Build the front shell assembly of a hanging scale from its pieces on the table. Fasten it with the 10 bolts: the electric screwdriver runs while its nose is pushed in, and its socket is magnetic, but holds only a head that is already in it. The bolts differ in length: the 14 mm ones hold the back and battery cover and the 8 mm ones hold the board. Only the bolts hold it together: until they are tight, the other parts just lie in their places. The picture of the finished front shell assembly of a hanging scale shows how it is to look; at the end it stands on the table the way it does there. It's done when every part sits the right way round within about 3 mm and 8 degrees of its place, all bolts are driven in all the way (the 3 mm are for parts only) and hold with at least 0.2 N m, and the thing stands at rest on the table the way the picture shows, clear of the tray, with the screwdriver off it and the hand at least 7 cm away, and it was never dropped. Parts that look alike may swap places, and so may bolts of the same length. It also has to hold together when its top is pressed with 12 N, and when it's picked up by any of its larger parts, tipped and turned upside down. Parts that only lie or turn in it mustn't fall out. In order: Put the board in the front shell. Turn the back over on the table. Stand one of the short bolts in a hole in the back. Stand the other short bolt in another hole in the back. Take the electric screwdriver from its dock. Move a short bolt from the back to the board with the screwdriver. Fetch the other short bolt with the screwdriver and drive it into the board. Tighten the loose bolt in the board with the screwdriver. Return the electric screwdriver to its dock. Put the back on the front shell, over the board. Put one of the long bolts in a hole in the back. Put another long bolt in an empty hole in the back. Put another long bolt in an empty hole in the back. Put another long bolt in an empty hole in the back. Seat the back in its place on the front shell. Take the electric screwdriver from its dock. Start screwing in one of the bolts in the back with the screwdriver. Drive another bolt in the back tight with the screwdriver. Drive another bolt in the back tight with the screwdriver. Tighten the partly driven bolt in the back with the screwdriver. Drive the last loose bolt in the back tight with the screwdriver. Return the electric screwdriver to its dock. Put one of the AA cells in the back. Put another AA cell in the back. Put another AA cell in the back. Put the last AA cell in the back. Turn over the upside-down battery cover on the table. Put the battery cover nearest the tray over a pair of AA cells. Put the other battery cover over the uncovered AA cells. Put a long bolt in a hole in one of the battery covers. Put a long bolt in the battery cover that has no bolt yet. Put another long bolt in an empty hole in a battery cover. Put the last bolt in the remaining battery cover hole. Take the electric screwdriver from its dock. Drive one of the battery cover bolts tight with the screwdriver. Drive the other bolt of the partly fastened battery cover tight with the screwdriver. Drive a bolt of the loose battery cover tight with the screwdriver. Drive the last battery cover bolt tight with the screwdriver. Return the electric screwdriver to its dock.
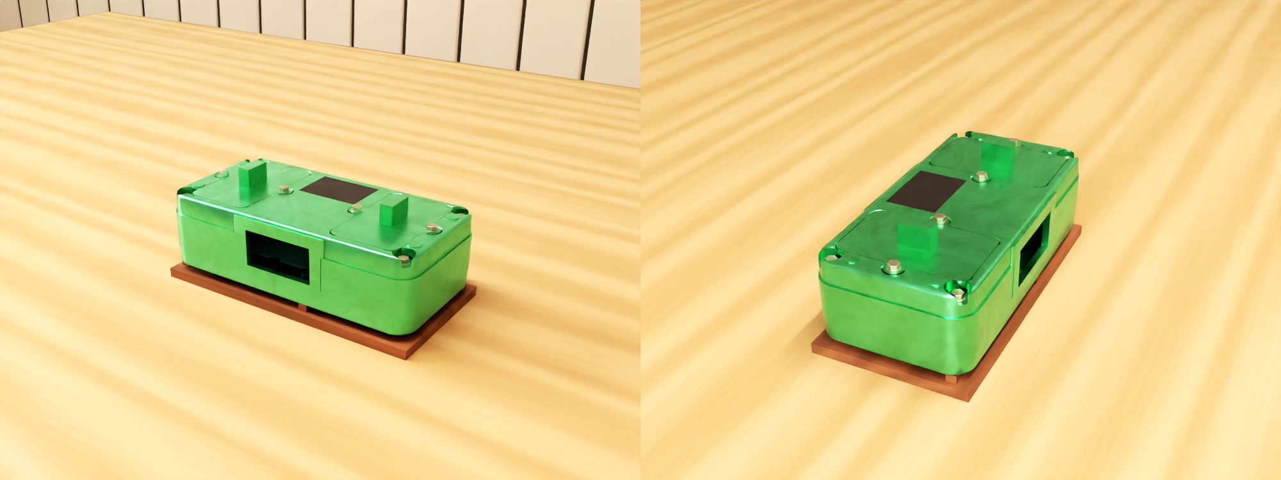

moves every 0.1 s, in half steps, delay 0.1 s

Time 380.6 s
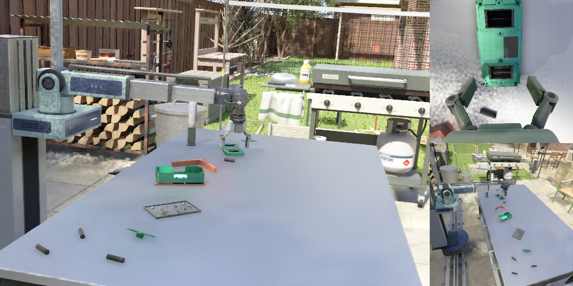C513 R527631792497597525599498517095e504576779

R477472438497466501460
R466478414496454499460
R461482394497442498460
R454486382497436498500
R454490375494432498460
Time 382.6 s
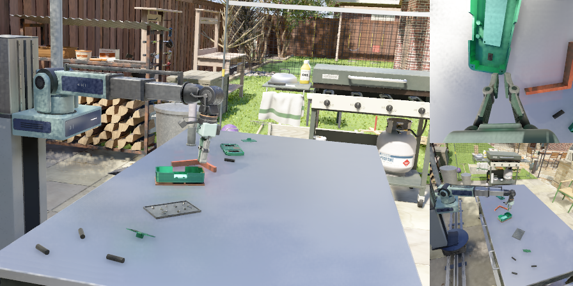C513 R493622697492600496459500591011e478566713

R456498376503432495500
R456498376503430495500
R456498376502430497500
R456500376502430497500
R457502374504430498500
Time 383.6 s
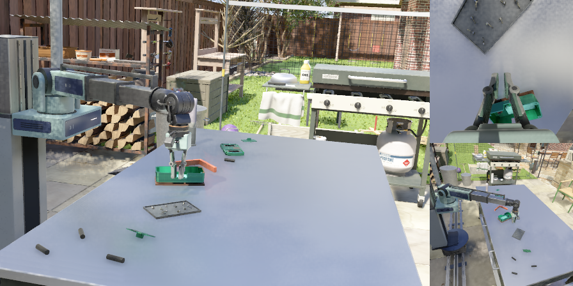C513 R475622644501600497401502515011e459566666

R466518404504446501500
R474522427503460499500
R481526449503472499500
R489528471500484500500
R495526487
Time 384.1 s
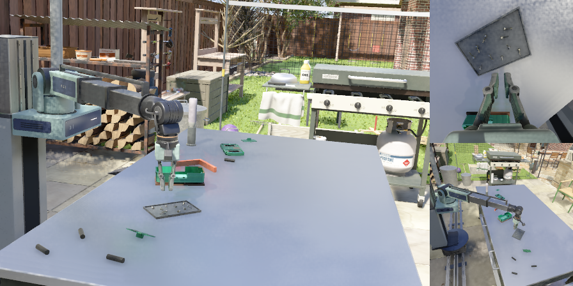C513 R469626627502600500402502482011e454569647

R498520496
R498514499500498500500
R500508500
hold
hold
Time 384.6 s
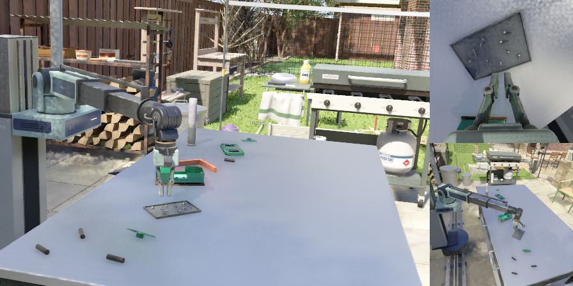C513 R469630626501600500402501479011e453573645

R500500500
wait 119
R502502494
R503506485500498500500
R505512475500496500500
R508518467497494501500
R509522470497494501500
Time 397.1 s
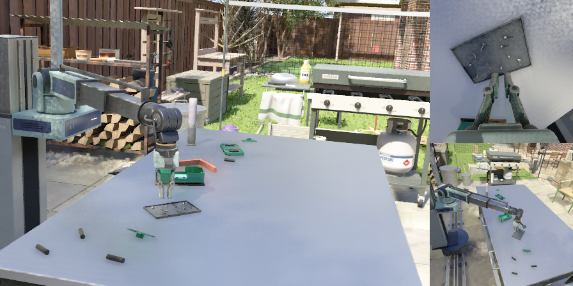C513 R470631624501600500402501478011e454573643

R506526477
R503526488500498500500
R501524496
R501518498
R498514499
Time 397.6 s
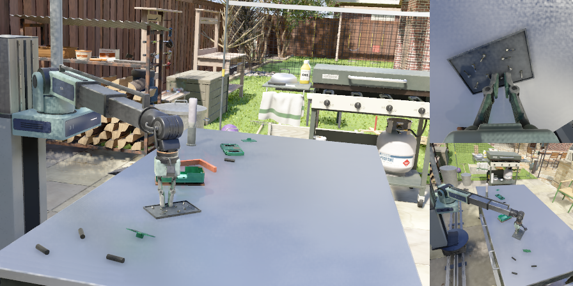C513 R471636620501600499403501476011e455578640

hold
hold
R500504500
hold
hold
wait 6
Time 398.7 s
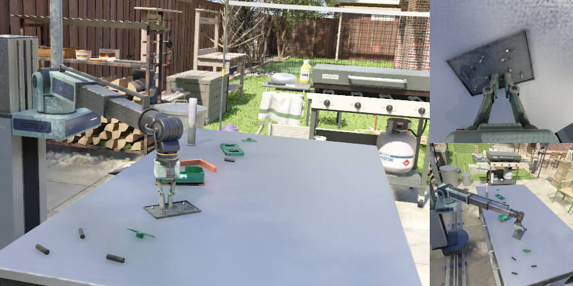C513 R471637620501600499403501476011e455579639

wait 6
R500504500500500500489
hold
hold
hold
hold
hold
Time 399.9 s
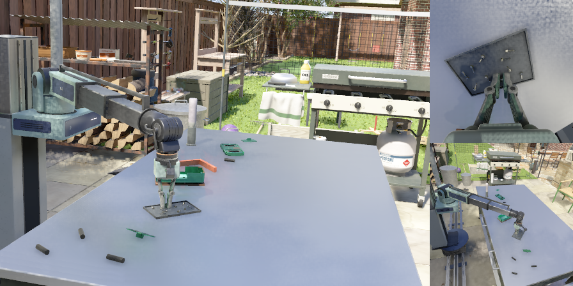C513 R470637620501600499403501476006e455579639

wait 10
R500500500
R500496500
R500496500500506500500
R500496500500512500500
R500498500500520500500
R500498500500524500500
R500498500500530500500
R500500500500532500500
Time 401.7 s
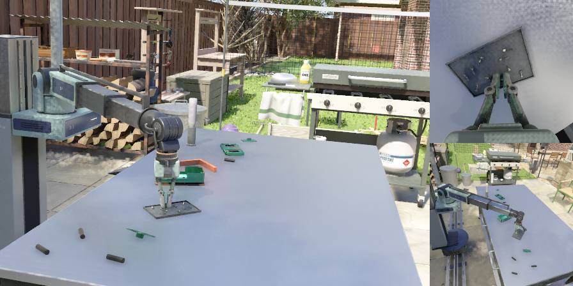C513 R470637620501600499401501485006e455579639

R500500500500534500500
R500502500500532500500
R500500500500534500500
R500500500500534500500
R500500500500534500500
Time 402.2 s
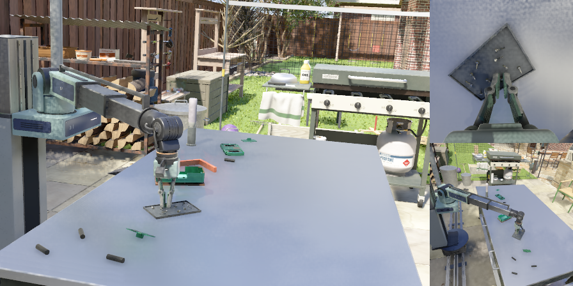C513 R470637620501600499400501509006e455579639

R500500500500534500500
R500500500500532500500
R500500500500532500500
R500500500500532500500
R500500500500530500500
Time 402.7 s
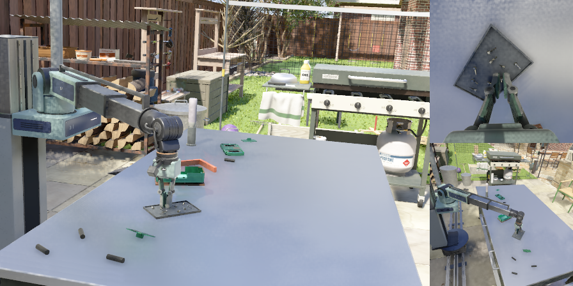C513 R470636620501600499405501533006e455578639

R500500500500526500500
R500500500500520500500
R502502501500514500500
R502502501500510500500
R500504500
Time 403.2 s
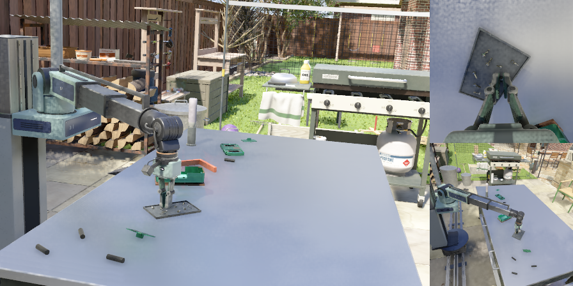C513 R470636620501600499413501549006e455578639

R500504500500504500515
R500504500500502500505
R500502500
hold
hold
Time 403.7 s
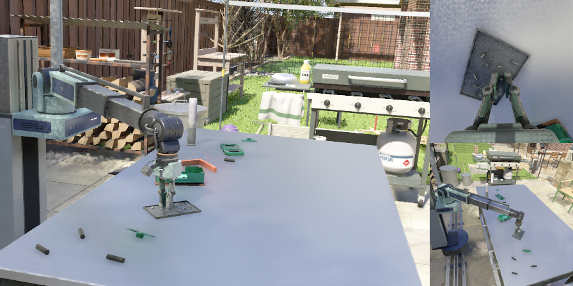C513 R471637620501600499414502552011e455579639

R498500496
R496500492
R494500491
R494500491
R496500492
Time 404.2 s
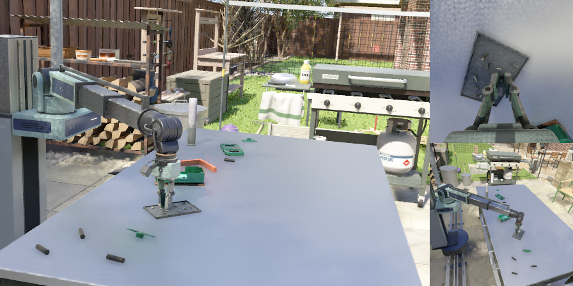C513 R470637619501600499414501552011e455579639

hold
hold
R500502500
R500502500
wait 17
R500502500500500500489
hold
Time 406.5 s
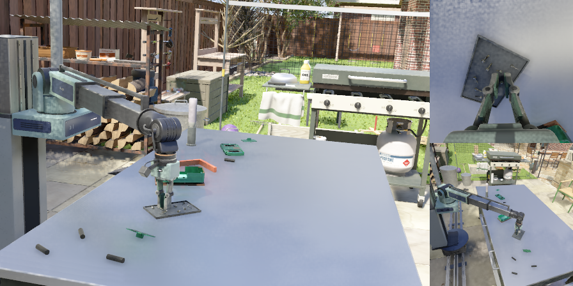C513 R469637618501600499414501552011e454579638

hold
hold
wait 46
R500498500
R500490500
R502480501
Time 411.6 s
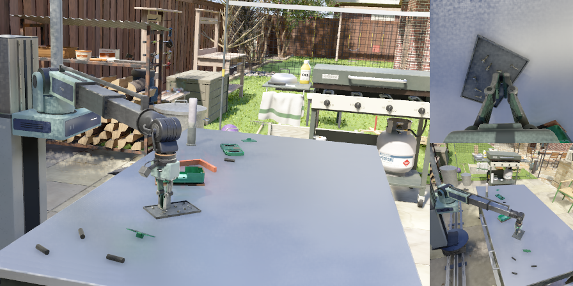C513 R469637618501600499414501552006e454579638

R502466508499498502500
R505458521496496502500
R510454543493492503500
R517452564489486505500
R524452589486482507500
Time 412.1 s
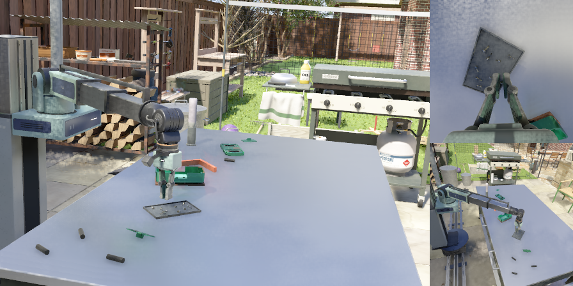C513 R470630622500600497413502549006e455573641

R533454609483478510500
R535456623481478511500
R536456628479476510500
R535458630477476509500
R535460630478474507500
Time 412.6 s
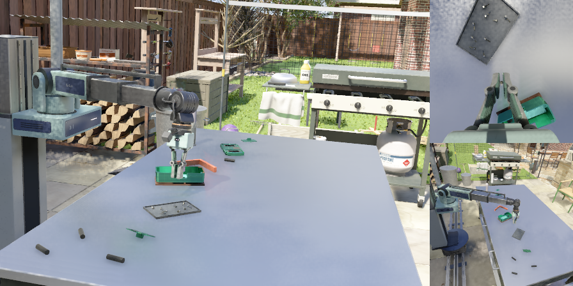C513 R477620646495598483406501534006e462565669

R536460628478474507500
R535460627478474507500
R536460628478474507500
R536462628478476504500
R538462629478476504500
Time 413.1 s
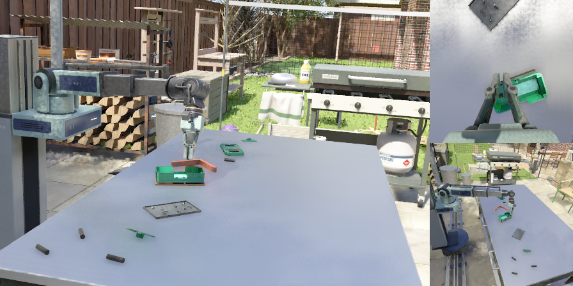C513 R484611673495594466401500516006e467560702

R535460630477476502500
R535462630477474502500
R534462632477474502500
R537466631477474502500
R539466632477474499500
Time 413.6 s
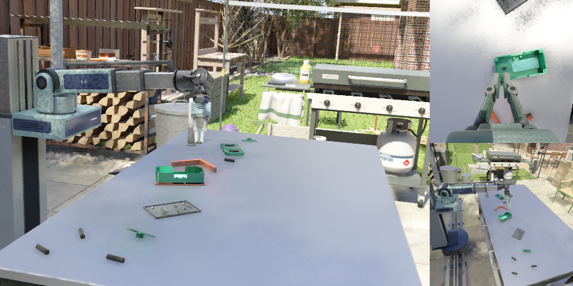C513 R491603701501587450400500498006e469556735

R540466631477474499500
R539466632478474497500
R539466632478474497500
R539468632476474496500
R540470633477474494500
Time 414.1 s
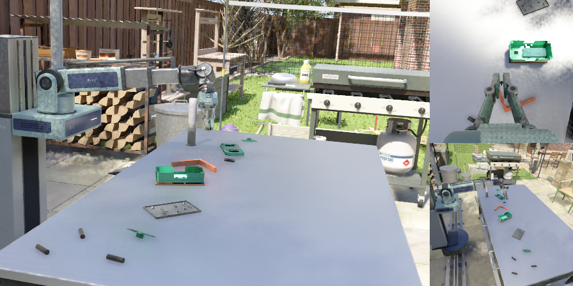C513 R499596729513577438402499479006e469555765

R540472633477474494500
R540472633477474494500
R541472632478474493500
R540474633477474492500
R540476633478474490500
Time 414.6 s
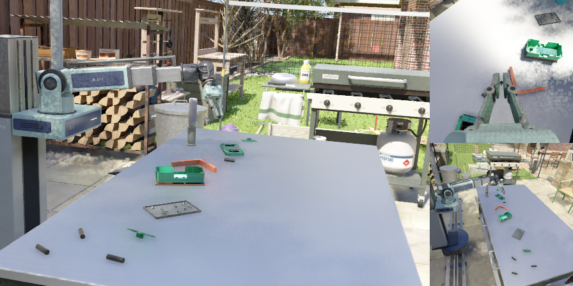C513 R508590757529565430408499461006e468556793

R539478635478474490500
R539482635479474488500
R539486635479474488500
R538490637479474488500
R540496638480472487500
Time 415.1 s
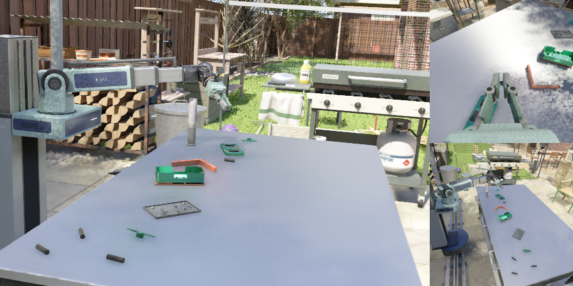C513 R515586785546550427416498445006e466559818

R540502638481472485500
R540514638481474485500
R539528632483474486500
R538544619485476487500
R531564601486480488500
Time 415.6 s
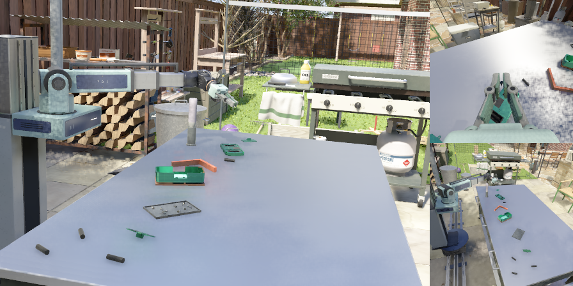C513 R523588814564535432428497431006e465567841

R524588579490484491500
R517608560493488493500
R508624542496492495500
R504630527
R502622516
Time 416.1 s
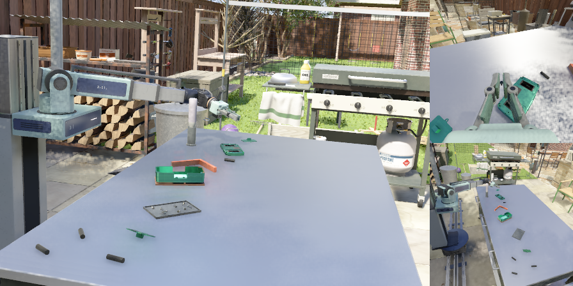C513 R527608829573526436435497424006e465588853

R500608507500498500500
R501586503
R500566500
R500546500
R501532498
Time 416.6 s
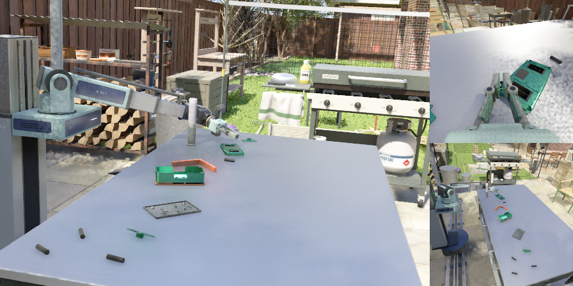C513 R527628830573526437435497424006e465607855

R501520498
R501512498
hold
hold
hold
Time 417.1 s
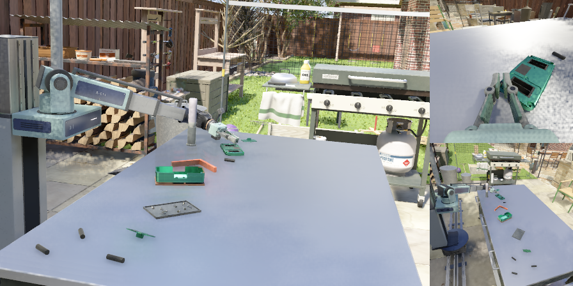C513 R528632830573526437435497424006e465611855

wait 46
R500502500
R500504500
R502504501
R502504501
hold
R500504500
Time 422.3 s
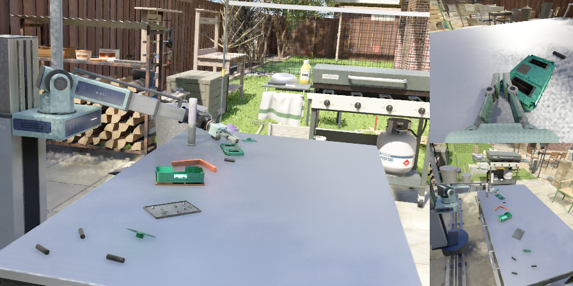C513 R528633830573526437435497424006e466611855

hold
hold
R500502500
R500504500
hold
hold
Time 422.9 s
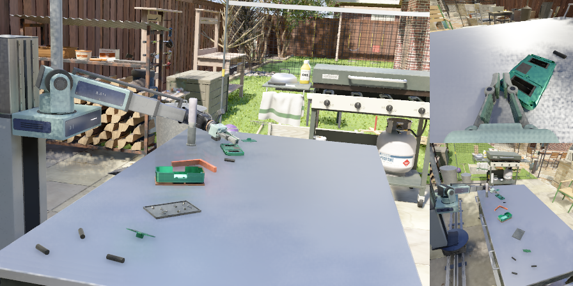C513 R528633830573526437435497424006e466612855

R501502498
hold
hold
R500502500
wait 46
R500502500500500500515
R500502500500500500505
hold
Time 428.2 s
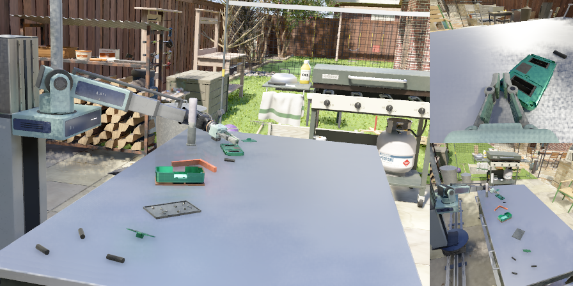C513 R528633830573526437435497424007e466612855

hold
hold
hold
hold
hold
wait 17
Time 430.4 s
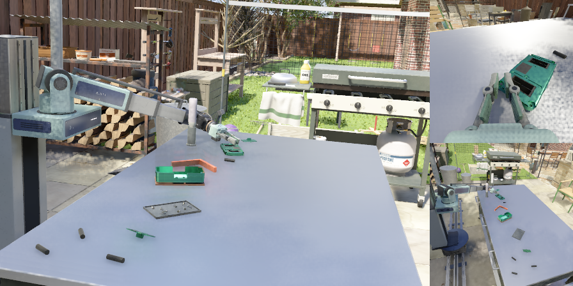C513 R528633830573526437435497424011e466612855

hold
hold
hold
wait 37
R501500503
R501492503
